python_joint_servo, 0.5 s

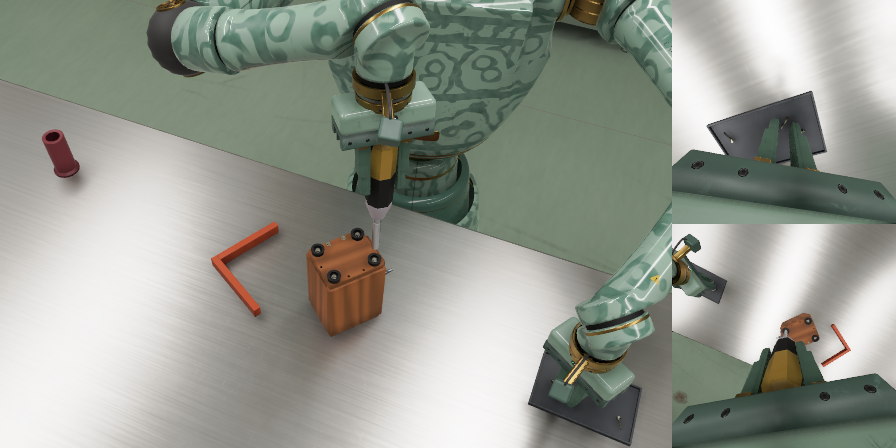R joints 109 20 -72 95 143 -134 102, 500 -55 324, 12 5 -99, 39 -92 0, 33. L joints 96 32 -112 69 117 -78 -170, 597 249 19, 0 0 -100, -75 -66 0, 16. Torso joints 258. Base. Camera 1066 -32 933, -62 -9 -78, -14 99 0
right.servo_j([1.905, 0.350, -1.253, 1.654, 2.500, -2.337, 1.784])
right.gripper.move(0.033)
left.servo_j([1.682, 0.553, -1.952, 1.200, 2.045, -1.358, -2.965])
left.gripper.move(0.016)
torso.move(0.258)
base.move(0.000, 0.000, 0.000)

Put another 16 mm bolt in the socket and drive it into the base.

right.servo_j([1.906, 0.351, -1.251, 1.653, 2.502, -2.337, 1.782])
right.gripper.move(0.000)
left.servo_j([1.670, 0.549, -1.950, 1.191, 2.036, -1.348, -2.970])
